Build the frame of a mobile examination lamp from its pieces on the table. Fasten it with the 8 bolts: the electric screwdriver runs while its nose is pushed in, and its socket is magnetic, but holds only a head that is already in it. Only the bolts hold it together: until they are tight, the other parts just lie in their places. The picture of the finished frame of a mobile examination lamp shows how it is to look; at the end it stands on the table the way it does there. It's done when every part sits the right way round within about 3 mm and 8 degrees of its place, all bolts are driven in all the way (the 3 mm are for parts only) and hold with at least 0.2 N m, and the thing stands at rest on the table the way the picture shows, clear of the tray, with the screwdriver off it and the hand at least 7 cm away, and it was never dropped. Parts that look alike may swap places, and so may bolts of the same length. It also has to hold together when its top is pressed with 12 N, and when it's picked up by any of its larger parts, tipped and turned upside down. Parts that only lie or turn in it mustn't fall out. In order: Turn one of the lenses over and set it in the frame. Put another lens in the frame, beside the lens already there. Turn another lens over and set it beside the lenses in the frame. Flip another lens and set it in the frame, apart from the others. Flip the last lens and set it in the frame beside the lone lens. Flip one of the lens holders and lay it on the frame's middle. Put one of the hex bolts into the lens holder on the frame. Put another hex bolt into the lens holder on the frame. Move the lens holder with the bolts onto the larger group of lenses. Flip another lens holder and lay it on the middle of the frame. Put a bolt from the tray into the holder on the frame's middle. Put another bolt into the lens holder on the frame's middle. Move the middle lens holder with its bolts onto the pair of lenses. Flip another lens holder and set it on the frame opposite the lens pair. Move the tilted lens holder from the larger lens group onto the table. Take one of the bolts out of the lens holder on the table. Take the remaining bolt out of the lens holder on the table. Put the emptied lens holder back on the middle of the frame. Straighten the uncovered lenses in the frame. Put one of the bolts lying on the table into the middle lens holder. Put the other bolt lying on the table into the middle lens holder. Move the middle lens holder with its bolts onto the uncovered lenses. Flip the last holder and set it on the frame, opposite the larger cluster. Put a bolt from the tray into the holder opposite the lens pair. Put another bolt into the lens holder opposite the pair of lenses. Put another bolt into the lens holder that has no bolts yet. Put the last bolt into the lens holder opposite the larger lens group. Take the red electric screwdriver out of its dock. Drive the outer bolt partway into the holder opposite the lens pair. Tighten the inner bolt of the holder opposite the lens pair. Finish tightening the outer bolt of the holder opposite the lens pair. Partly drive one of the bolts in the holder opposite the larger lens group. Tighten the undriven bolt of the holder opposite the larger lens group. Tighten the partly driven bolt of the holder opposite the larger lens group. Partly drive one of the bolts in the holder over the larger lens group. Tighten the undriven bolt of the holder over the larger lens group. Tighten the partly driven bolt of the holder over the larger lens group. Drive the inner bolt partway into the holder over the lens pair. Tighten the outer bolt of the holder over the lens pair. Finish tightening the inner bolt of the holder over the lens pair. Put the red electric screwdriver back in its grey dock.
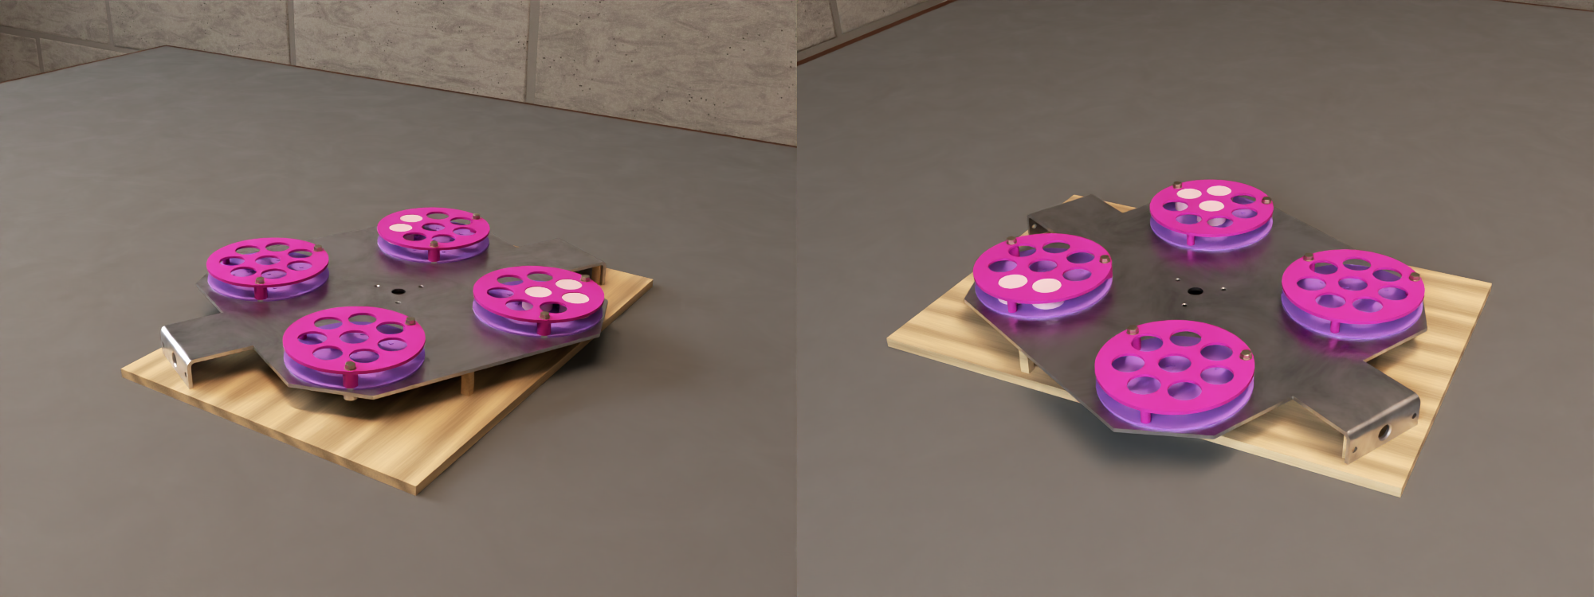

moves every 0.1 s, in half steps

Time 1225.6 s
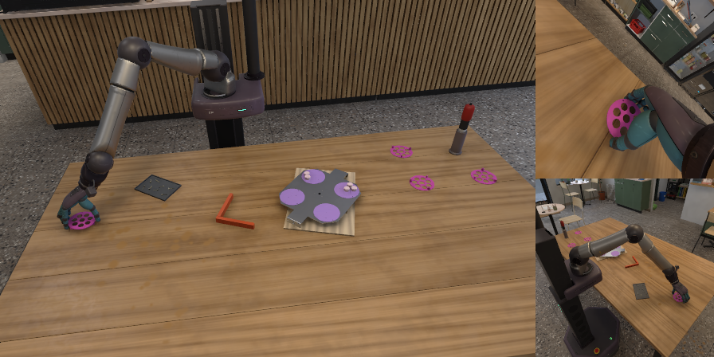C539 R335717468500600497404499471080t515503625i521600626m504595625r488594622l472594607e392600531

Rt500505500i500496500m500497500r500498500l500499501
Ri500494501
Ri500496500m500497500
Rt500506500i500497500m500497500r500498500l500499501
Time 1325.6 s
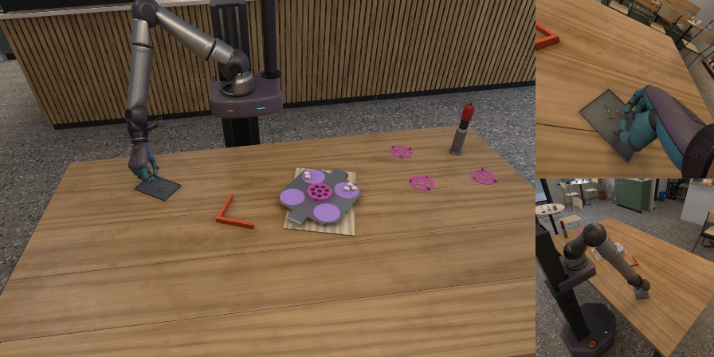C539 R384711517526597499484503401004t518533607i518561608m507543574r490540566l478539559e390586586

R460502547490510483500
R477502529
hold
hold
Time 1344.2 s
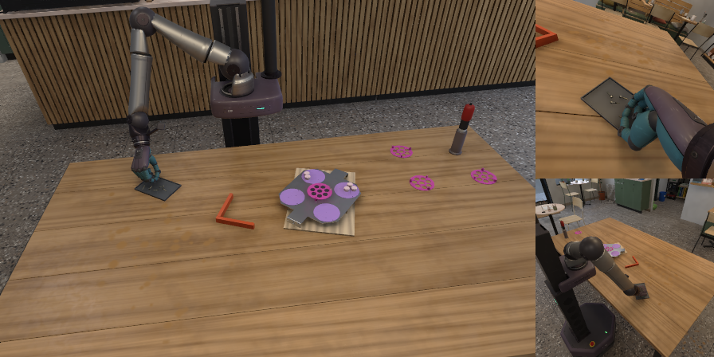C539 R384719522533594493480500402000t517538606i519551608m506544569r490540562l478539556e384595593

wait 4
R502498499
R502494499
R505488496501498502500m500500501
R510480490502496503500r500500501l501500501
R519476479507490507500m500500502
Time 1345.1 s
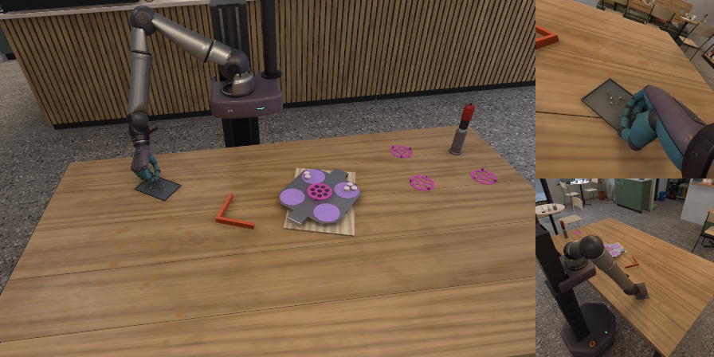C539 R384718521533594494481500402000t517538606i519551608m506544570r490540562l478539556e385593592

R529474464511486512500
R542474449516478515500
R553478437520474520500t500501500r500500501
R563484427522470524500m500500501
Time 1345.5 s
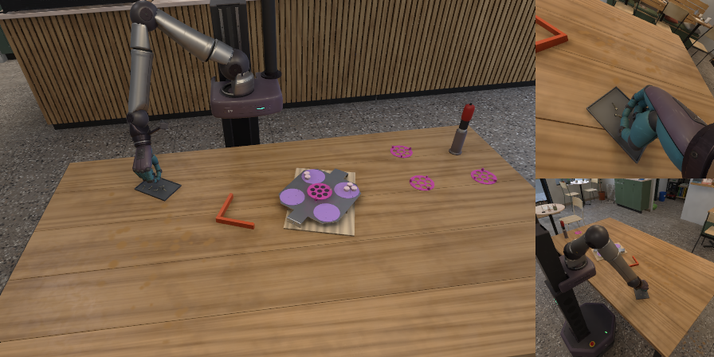C539 R390714515526596504490507401000t517538606i519552608m506543571r491540563l479539557e391586581

R570486422521466529500l500500501
R574488422518466532500
R581488424516464533500
R588488427512464533500
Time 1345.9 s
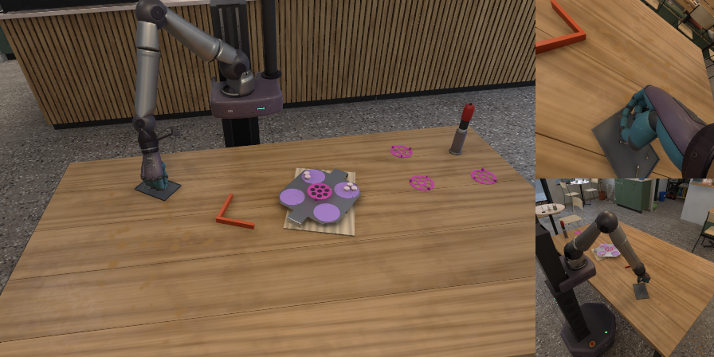C539 R398712504512598516505516401000t517539606i519552608m506543571r491540564l479539558e404580561

R593490430509464536500
R597488432503464535500
R599490436500462534500
R601488439497462534500
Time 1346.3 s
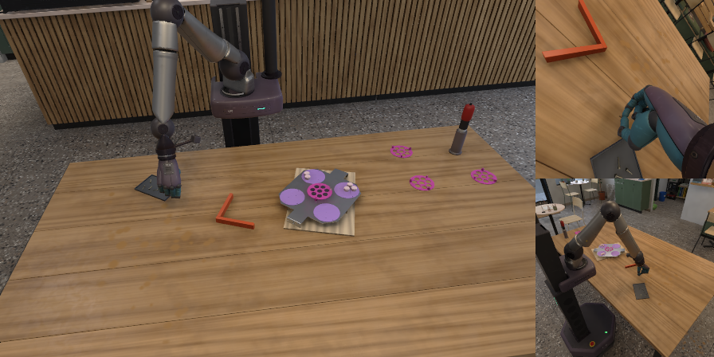C539 R413711492487597521522524405000t517539606i519551608m506543572r491540564l479539558e421576547

R603488445492462533500
R604488449488460531500
R606488455486460528500
R607490460484460526500
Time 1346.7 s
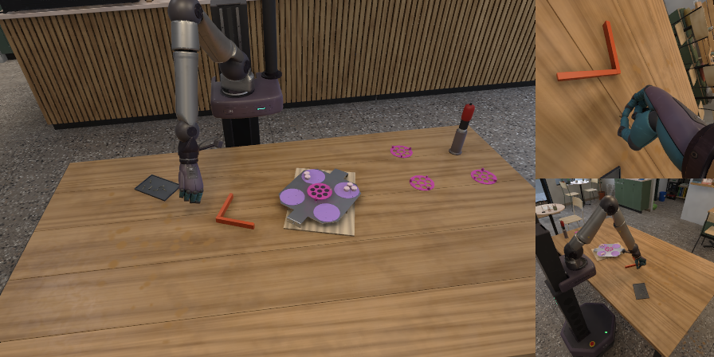C539 R429709482467594512538524411000t517539606i519551608m506543572r491540564l479539558e436574540

R607490464482458523500
R608490469480458520500e531502485
R609490473479456515500
R610492477479456512500
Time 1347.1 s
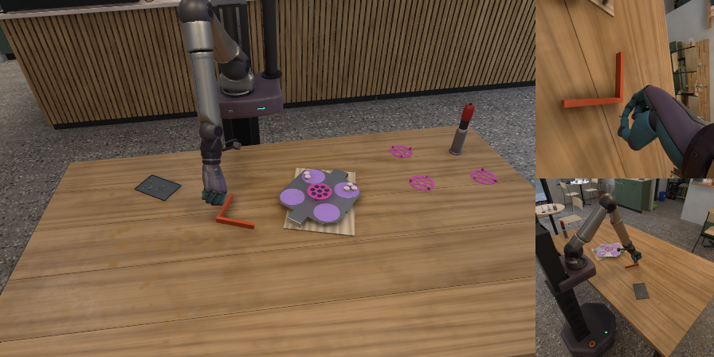C539 R445707476455589494554522419000t517539606i519551608m506543572r491540564l479539558e443574537

R611492479478456511500e501514484
R610492485479454508500
R608492489479454505500
R605490491481454501500
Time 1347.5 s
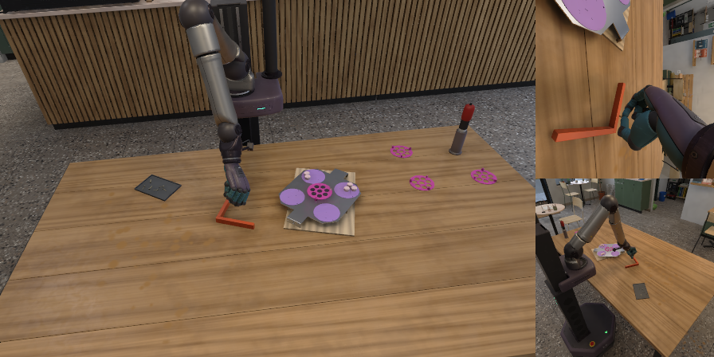C539 R461706472454585476569518430000t517539606i519551608m506543572r491540564l479539558e443576535

R605492495483454500500
R603492499483452497500
R603492502485452496500e474528482
R601490506486452495500
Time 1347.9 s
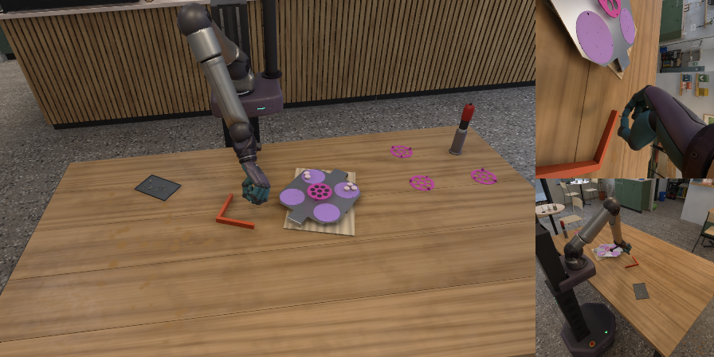C539 R478705470462582457585512449000t517539606i519551608m506543572r491540564l479539558e441580532

R599490507488452494500
R600488512491450494500
R599490514493450493500
R597488518495450494500e463542480
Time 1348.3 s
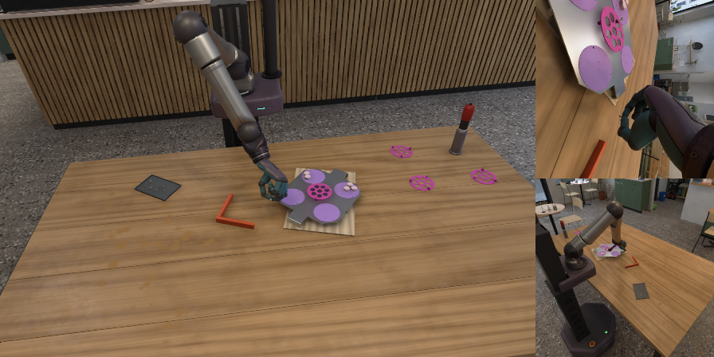C539 R496703471479580443597507475000t517539606i519551608m506543572r491540564l479539558e438584529

R596488520497450492500
R594488521500450493500
R592488525501450492500
R593490526503450493500
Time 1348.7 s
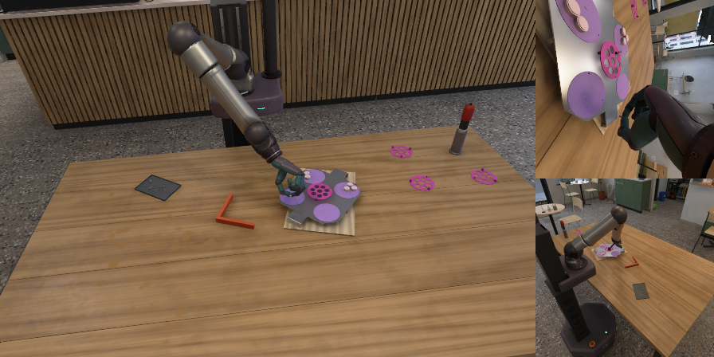C539 R512702474498580440600504502000t517539606i519551608m506543572r491540564l479539558e433591526

R590490529504450495500
R586492527505452496500
R576492526506458498500
R562492521506466498500
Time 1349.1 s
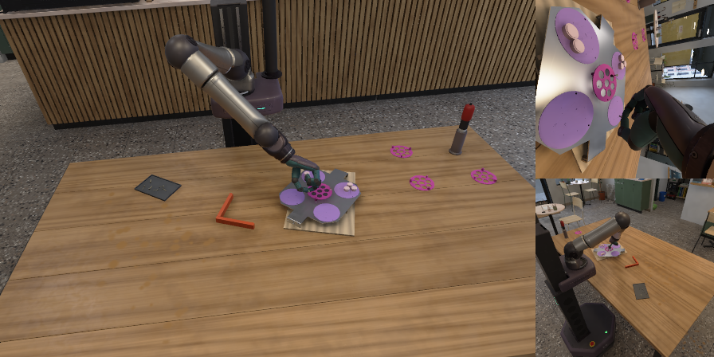C539 R527701478515581443596502528000t517539606i519551608m506543572r491540564l479539558e431599522

R545494517503476498500
R528494512503484498500
hold
hold
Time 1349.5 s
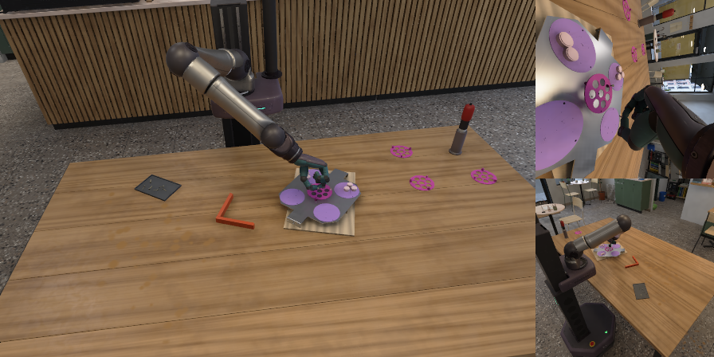C539 R533700480522582447592500538000t517539606i519551608m506543572r491540564l479539558e431603520

R501500502
hold
hold
hold
hold
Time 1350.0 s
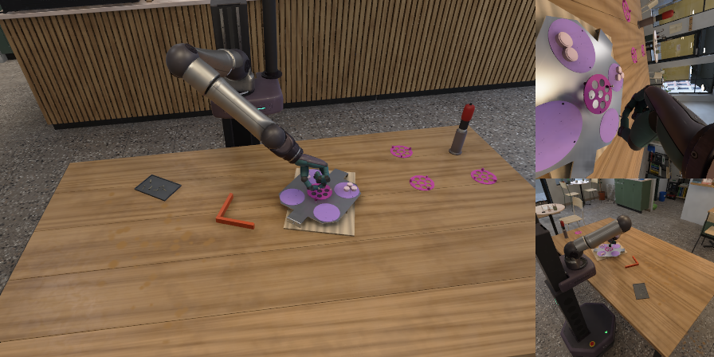C539 R533700480522582447592500539000t517539606i519551608m506543572r491540564l479539558e431603520

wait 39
R500500503496500498500
R498502504492500496500
R497508507483500493500
R496512508475500489500
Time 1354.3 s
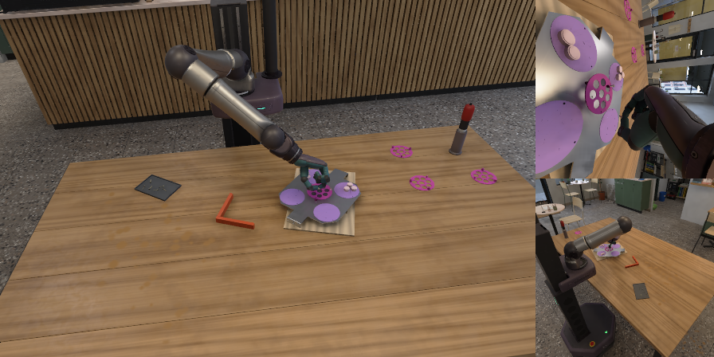C539 R533701480524579443592500539000t517539606i519551608m506543572r491540564l479539558e430604520

R495518511465500486500i500499500
R494520512460500482500
R495522514456500480500
R495524514456500480500i500499499
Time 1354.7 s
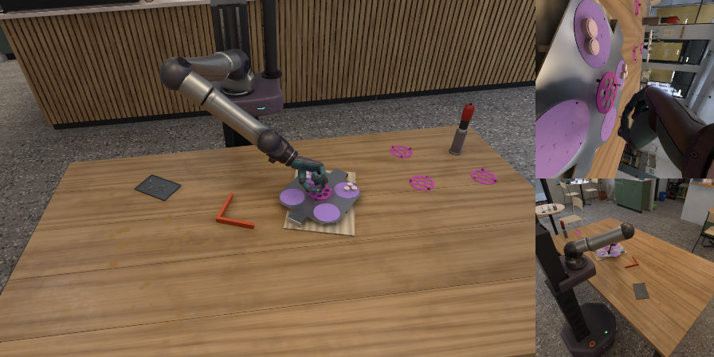C539 R533704481530563428592500539000t517539606i519551608m506543572r491540564l479539558e425613519

R497524512460500482500
R497524512464500484500
R497522510475500489500e474578502
R497522507484500492500
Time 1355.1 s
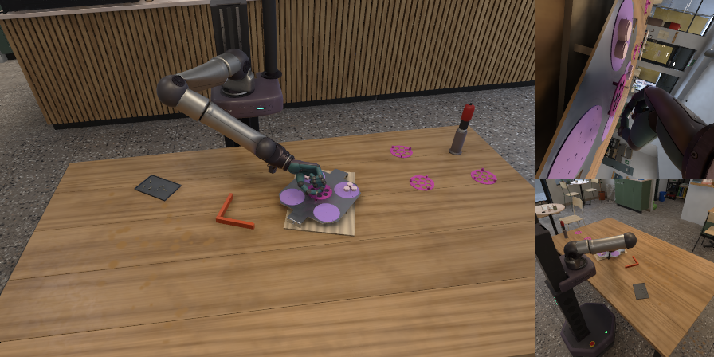C539 R533707482534547419592500539000t517539606i519551608m506543572r491540564l479539558e419627518

R498516504
R498512501
hold
hold
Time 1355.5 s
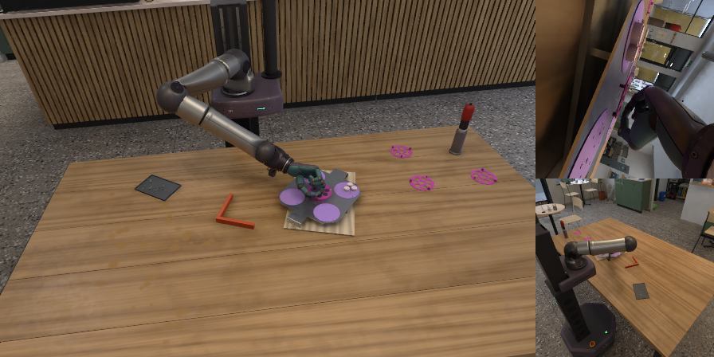C539 R533709483535544417592499539000t517539606i519551608m506543572r491540564l479539558e417632519

hold
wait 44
R498502501
R498506501
R498508501
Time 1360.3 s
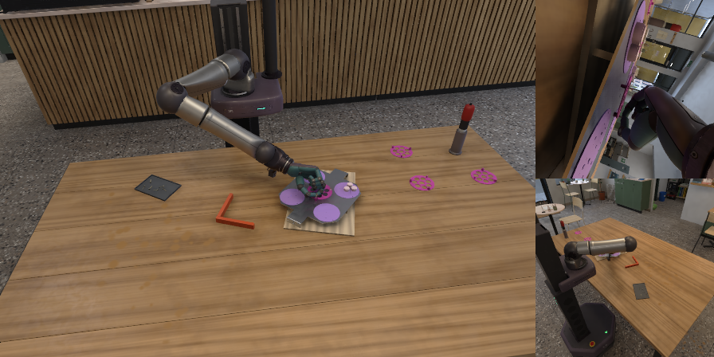C539 R533710482535544417592499539000t517539606i519551608m506543572r491540564l479539558e417633519

hold
hold
hold
hold
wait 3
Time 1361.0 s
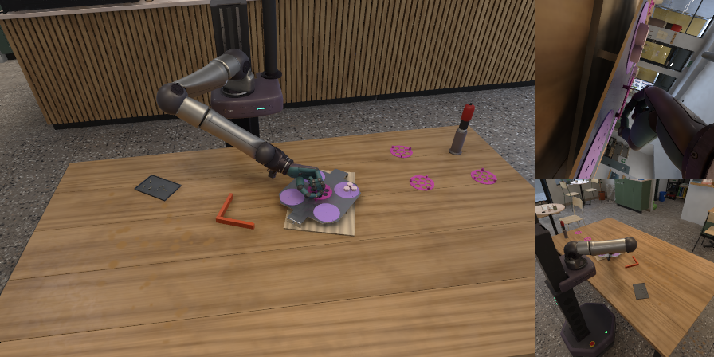C539 R532710482535544417592499539000t517539606i519551608m506543572r491540564l479539558e417633519

hold
hold
hold
hold
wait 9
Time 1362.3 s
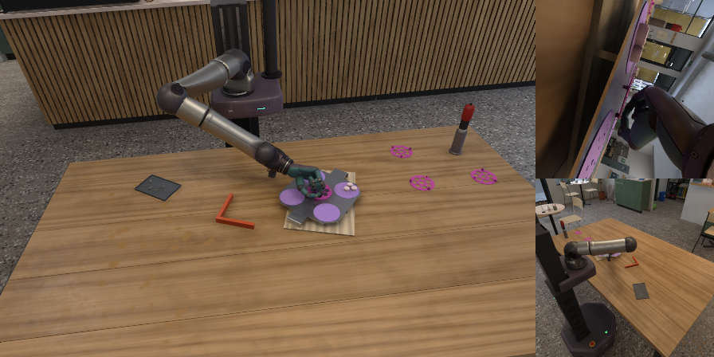C539 R533710482535544417592499539000t517539606i519551608m506543572r491540564l479539558e417633519

hold
hold
hold
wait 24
Ri500499500
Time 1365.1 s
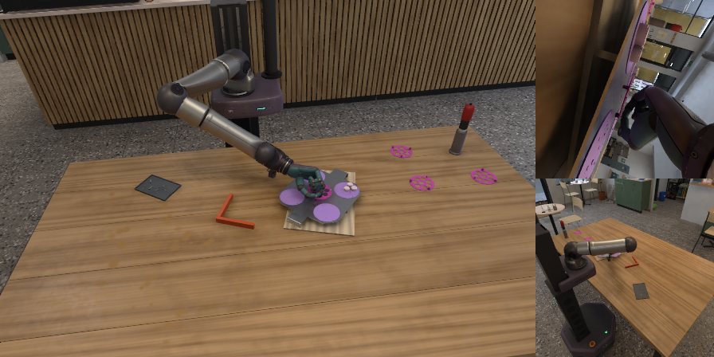C539 R533710482535544417592499539000t517539606i519551608m506543572r491540564l479539558e417633519

Rt500498500i500502500
Rt500495501i499505500
Rt500491500i499511500r500500501
Rt500494501i499509500m500500501l500500501
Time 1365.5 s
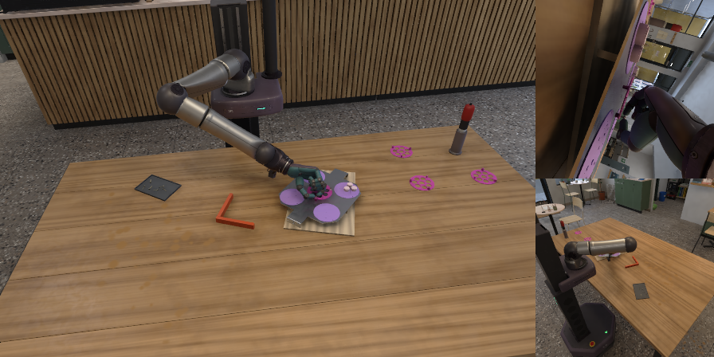C539 R533710482535544417592499539004t517532607i518559608m506543572r491540564l479539558e417633519

Rt500497500m500500502r500500502
Rl500500501
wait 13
R500496503
R500490503
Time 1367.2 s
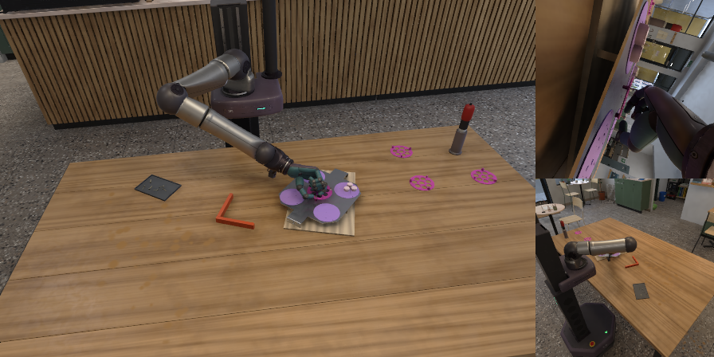C539 R532710482535544417592499539007t517531607i518563608m506543574r491540566l479539559e417633519

R498482504
R499472506
R497468507498500501500
R497470507
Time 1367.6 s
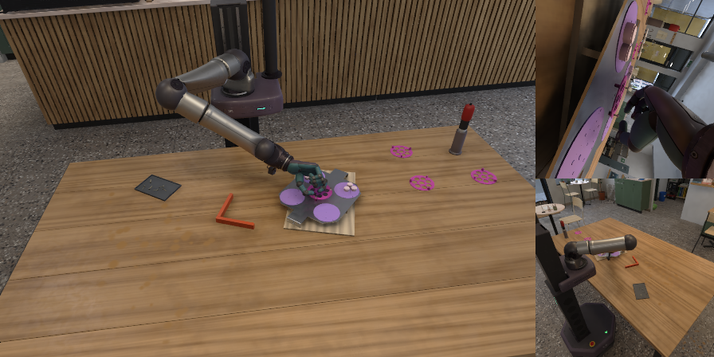C539 R532706483535544417592500539007t517531607i518563608m506543574r491540566l479539559e418630519

R498478504
hold
hold
hold
hold
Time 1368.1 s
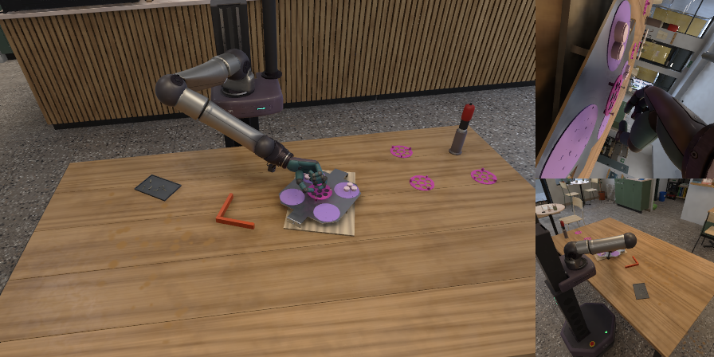C539 R532704483535544417592500539007t517531607i518563608m506543574r491540566l479539559e418626519

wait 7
Rt500498502i499503504m500500503
Rt501489512i498514514m499503519r500497508l500500502
Rt501475517i500529517m498522541r498505533l501498521
Rt500465513i501535510m497544544r497533552l498517544
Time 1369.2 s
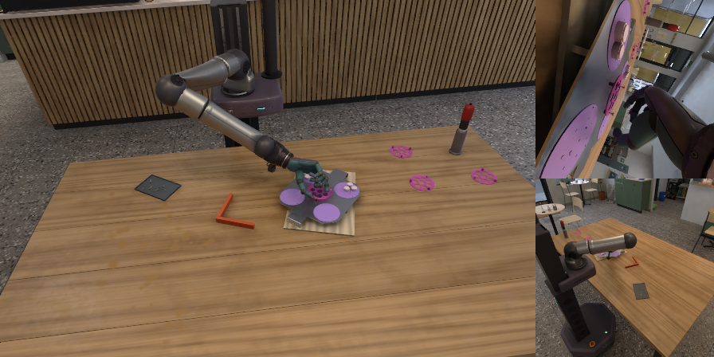C539 R532704483535544417592500539044t518512622i517587626m505555608r491540591l480536574e418626519

Ri501525501m499552529r494564543l493553542
Rt497484499i504510499m500538510r499557519l491562519
Rt497492498i504504499m501522500r502529501l495540499
Rr502512498l500517493
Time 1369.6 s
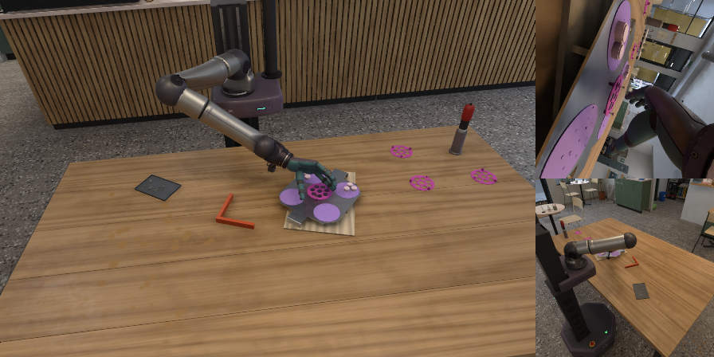C539 R532704483535544417592500539096t516490624i520604625m504602626r487601623l471597606e418626519

Rm500504499r501506499l501507496
hold
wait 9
R500498503502502499500
R500498503504504499500
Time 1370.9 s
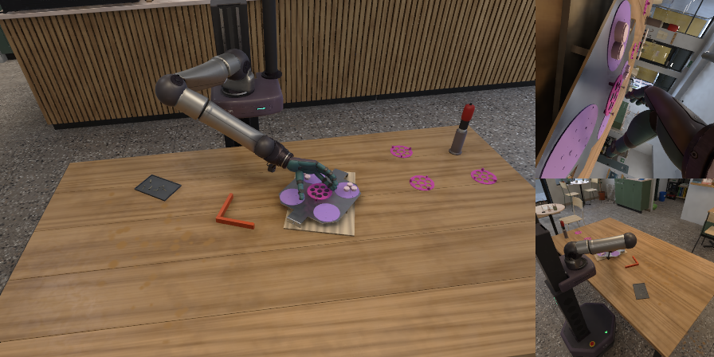C539 R532704483535544417592500539096t515488623i521606624m504606625r488607622l472604602e418626519

R501496504510506500500t500501500i500499500
R502496506516510501500r500499500
R504496509523514501500i500499500m500499500l500500501
R505494511529518499500
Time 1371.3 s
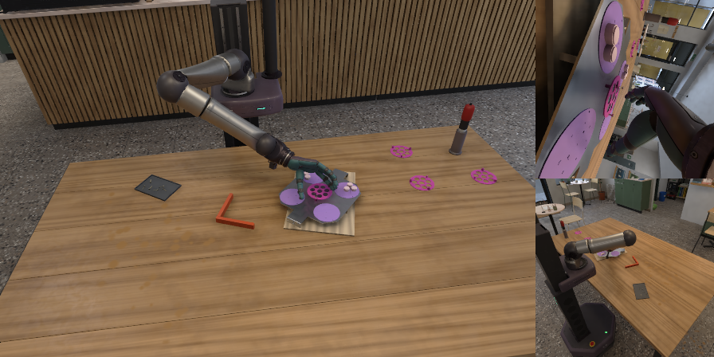C539 R532704484532548418593498535096t515489623i521605624m504606625r488606622l472604602e421622518

R507494513534522500500t500501501i500499501m500498500r500499500
R505492514539524499500
R505492514542524499500r500499500l499500500e539444499
R507492513542526499500m500499500r500499500l500501500
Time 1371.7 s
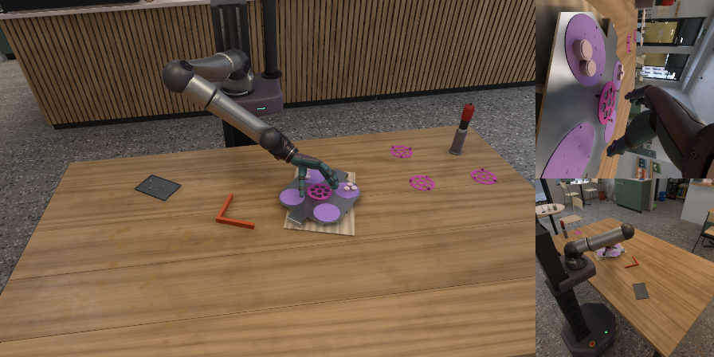C539 R533704486522565427597491522096t515490623i521604625m504604625r488605622l472602604e427614518

R507492513540526498500t500501500i500499500m500499500r500499500l500501500
R507492513540526498500m500499500r500499500
R505494511542526499500t500502500i500499500m500498500r500499500l500499501
R505494511540524501500r500499500
